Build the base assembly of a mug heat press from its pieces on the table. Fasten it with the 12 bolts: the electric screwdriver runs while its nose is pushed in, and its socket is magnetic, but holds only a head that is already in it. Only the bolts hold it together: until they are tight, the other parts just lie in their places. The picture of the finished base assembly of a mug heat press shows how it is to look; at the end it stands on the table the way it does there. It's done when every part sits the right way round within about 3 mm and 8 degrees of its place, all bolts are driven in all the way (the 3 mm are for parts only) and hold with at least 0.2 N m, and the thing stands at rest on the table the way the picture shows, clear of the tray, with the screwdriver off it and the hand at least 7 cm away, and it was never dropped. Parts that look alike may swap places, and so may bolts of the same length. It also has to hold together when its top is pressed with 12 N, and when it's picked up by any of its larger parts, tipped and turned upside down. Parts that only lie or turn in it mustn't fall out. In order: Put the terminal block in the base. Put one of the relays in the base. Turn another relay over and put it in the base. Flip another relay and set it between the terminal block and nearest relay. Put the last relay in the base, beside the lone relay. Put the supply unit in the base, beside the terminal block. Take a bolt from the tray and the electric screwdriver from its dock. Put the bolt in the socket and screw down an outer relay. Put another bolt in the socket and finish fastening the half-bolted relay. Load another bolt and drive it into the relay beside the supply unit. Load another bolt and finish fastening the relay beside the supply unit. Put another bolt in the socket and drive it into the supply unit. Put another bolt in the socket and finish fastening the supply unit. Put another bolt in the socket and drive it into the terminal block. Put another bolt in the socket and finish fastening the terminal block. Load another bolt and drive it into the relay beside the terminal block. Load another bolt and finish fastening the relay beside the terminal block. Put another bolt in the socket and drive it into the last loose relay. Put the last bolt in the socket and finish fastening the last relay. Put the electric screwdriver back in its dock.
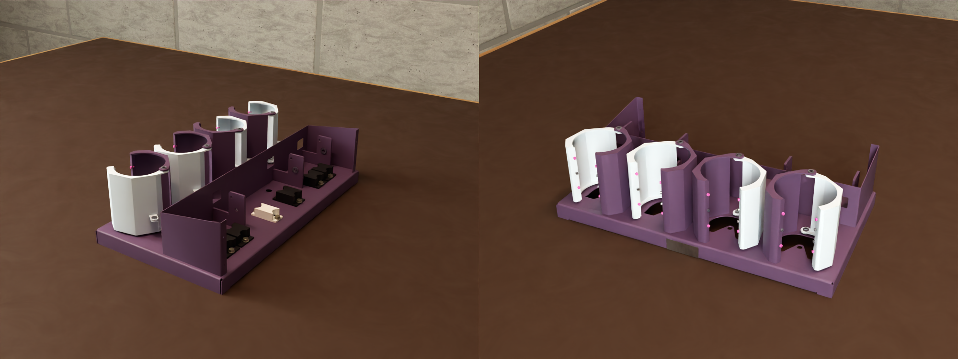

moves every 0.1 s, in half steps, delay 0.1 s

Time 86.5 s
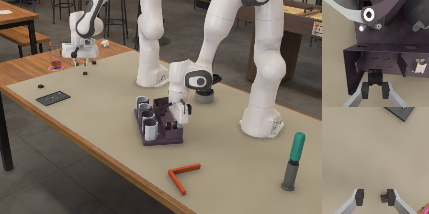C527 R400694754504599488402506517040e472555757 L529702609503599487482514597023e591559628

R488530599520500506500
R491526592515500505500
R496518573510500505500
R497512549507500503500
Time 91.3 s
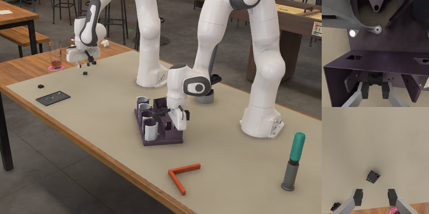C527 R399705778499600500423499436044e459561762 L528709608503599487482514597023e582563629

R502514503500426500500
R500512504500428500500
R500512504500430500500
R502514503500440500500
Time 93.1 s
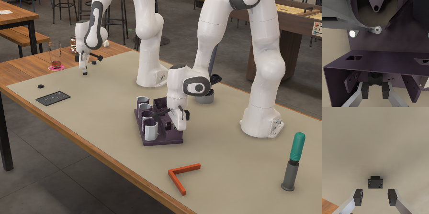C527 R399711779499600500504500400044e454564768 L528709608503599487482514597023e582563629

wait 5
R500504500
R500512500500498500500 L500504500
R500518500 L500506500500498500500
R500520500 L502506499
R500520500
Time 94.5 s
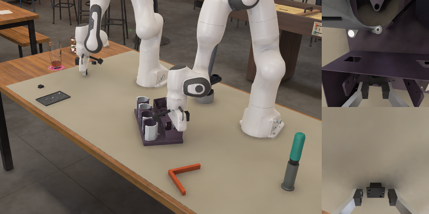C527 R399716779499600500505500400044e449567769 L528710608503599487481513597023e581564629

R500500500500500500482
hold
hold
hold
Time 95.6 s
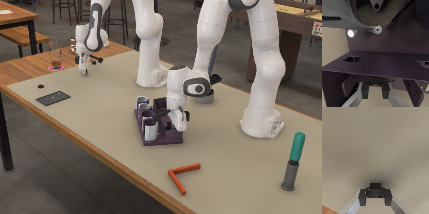C527 R399713779499600500505501400030e451566769 L528710608503599487481513597023e581564629

R500480500
hold
hold
hold
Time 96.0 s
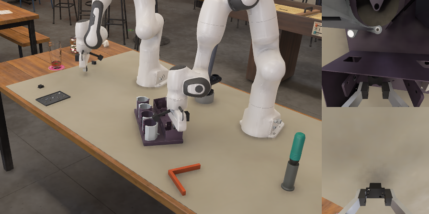C527 R400710779499600500505500400030e455563768 L528711608503599487481513597023e581564629

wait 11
L500500500500500500515
L500500500500500500506
hold
hold
hold
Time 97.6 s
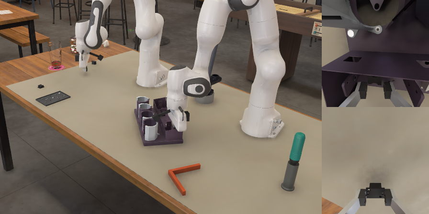C527 R400710779499600500505500400030e455563768 L528711608503599487481513597029e581564629

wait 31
R498498501 L500498500
R497488499 L502490499
R496476490497500499500 L503480501
R489468462492502498500 L504462502
R481466432488502496500 L506448501502496499500
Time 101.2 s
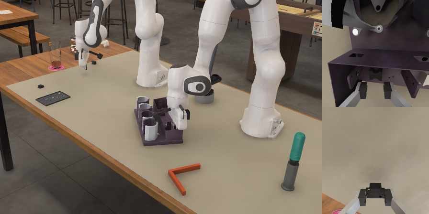C527 R399707778500600499505499400030e457562767 L528708608503599487481513597029e583563629

R476466411487502494500 L504436500505476504500
R477468406483502492500 L501436502510454508508
R486468401478502490500 L488444507512438509500
R498468398475502490500 L474458511515430509500
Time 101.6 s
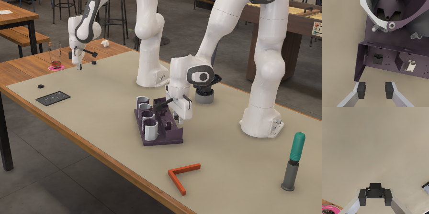C527 R395700759504599487502487401030e462559763 L529695609501600492459508591037e598556627

R507470397475504490500 L463468513516426507500
R517474398472504489500 L459474514518426506500
R527478399469502488500 L459478514519428505500
R534480399468502487500 L462480511521430503500
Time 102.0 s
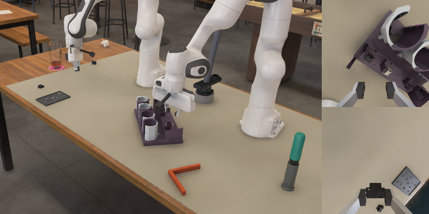C527 R397694738511594469498469405030e466557758 L521688611497600503417495556037e602555628

R538480399469504484500 L463482513526430500500
R538480399469504484500 L465482512532432499500
R539480400467504485500 L465482512537434498500
R543480405464504484500 L465480512540438496500
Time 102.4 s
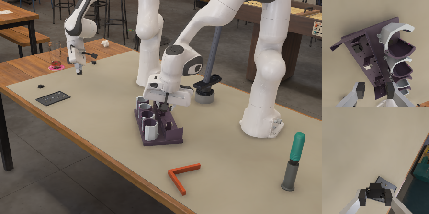C527 R405690716519584448492449414030e469556754 L514684614490597521401489506037e600556628

R545478409464504484500 L466480514544440492500
R549476411465502482500 L465480515548442489500
R555476414465502482500 L463478513552446489500
R562476417465502482500 L459478514555452487500
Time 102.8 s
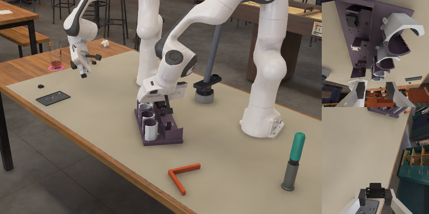C527 R416684694528563427481429432030e469556751 L505680617480585548411504455037e596557627

R567474421466504483500 L459476514562458485500
R570472426469504484500 L457474517565466488500
R575474430469502484500 L451470516570476495500e443528484
R577476431469500484500 L443466519573486504500
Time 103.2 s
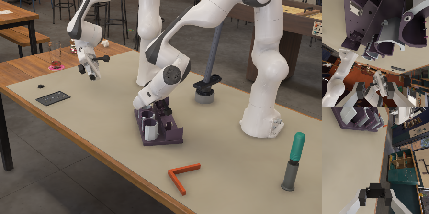C527 R429679680531544416472419448030e471556749 L497675621472563572425533442037e590560624

R579476434472500485500 L435460521574496518500
R579474437473502486500e502500492 L429456523572500526500
R580474439475502487500 L428458528561502523500
R580474439477500486500 L434466534544500518500
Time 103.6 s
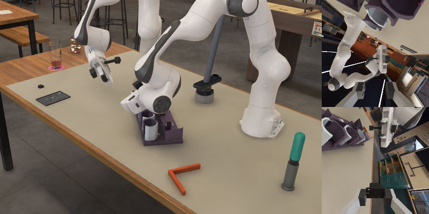C527 R445674665534523409463414465030e472556746 L483666626465517592422550461037e575569619

R580476439479500489500 L450478545525500510500
R576476441482500490500 L467492553
R573478443485500491500 L480500548
R564480448489500493500 L489502532
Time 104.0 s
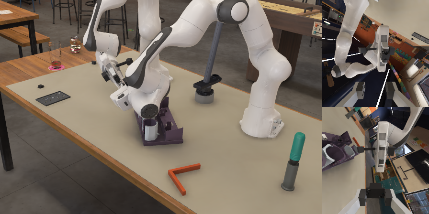C527 R462668652535506407456413477030e472557743 L473662635465500594419551470037e568576617

R549486461492500495500 L495502515
R530490477
R513496490
R503500498
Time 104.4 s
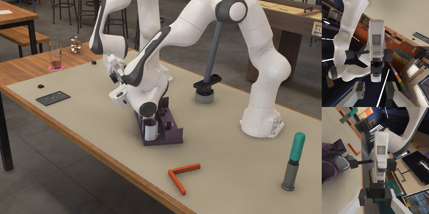C527 R471665645536501407454413482030e473557740 L472662638465500594419551470037e567576619

hold
hold
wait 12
L498502508
L495504519503498501500
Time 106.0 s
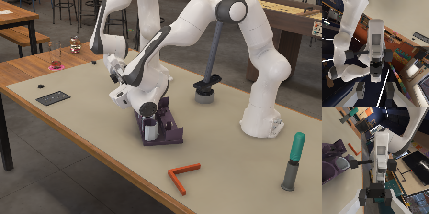C527 R471666645536501407454413481030e473557740 L472663638465500594419550469037e567576619

L494504525
L493502519
L494500513
L496500509
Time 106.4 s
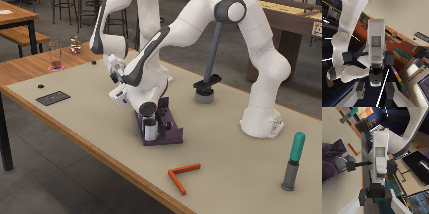C527 R471666645536501407454413481030e473557740 L470663642464499593419551469037e567576620

hold
hold
L498500501500500500480
hold
hold
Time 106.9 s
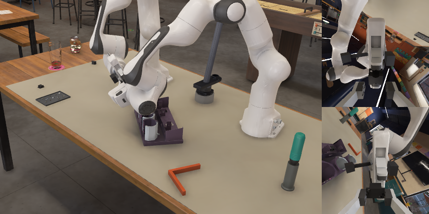C527 R471666645536501407454413481030e473557740 L470663643464499593419551469037e566576620

hold
hold
hold
L500500500500500500492
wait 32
R500500500500500500517
hold
hold
hold
hold
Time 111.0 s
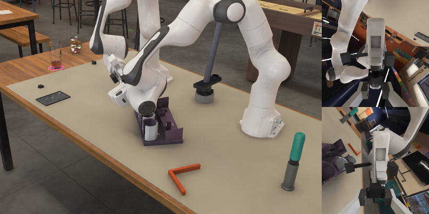C527 R471666645536501407454413481030e473557740 L470663643464499593419551469022e566576620

hold
hold
hold
hold
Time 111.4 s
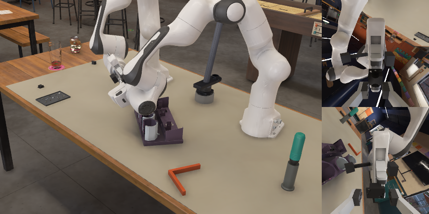C527 R471666645536501407454413481047e473557740 L470663643464499593419551469022e566576620

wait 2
R496498509499500503500
R490498522499500506500 L502498499
R479500550498500513500 L504500488494500499500
R466500575498500520493 L508502474489500497500
R450504583498498532500 L522510460473500491500
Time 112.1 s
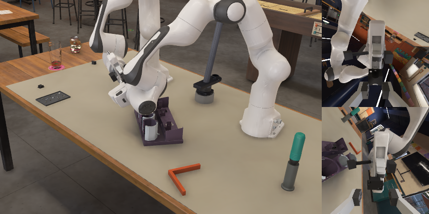C527 R469666650535502406458411482047e478556741 L470663643464500593420551469022e567576620

R437512577496498540500 L541520451455498481500
R423520566496496547500 L555528456439498477500
R413524556497494552500 L566538466429500473500
R405528552497492556500 L565538476424508484500
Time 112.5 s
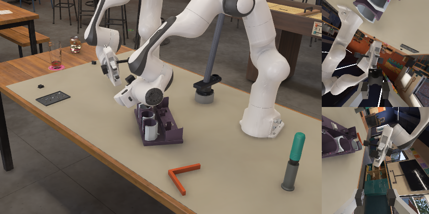C527 R456668666535510407485403484040e481554744 L478667633464530588426548454022e575568623

R402530551499490559500 L558534480422518499500
R403532553505486561500 L551528483425530509500
R403532553508484563500 L544524484430538513500
R404532554514482564500e478506521 L541522486436548511500
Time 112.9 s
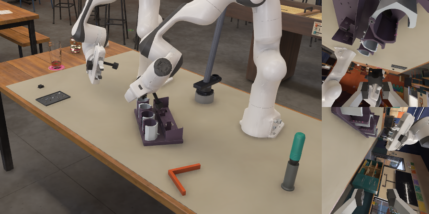C527 R436674678535524409528405485040e470556750 L491674628473573563421521443022e588560628

R405532556521478565500 L540522489441554511500
R404532554525476562500 L538520489445558510500
R403530553527474559500 L537520487449560508500
R404530554533472553500 L537520487454564505500
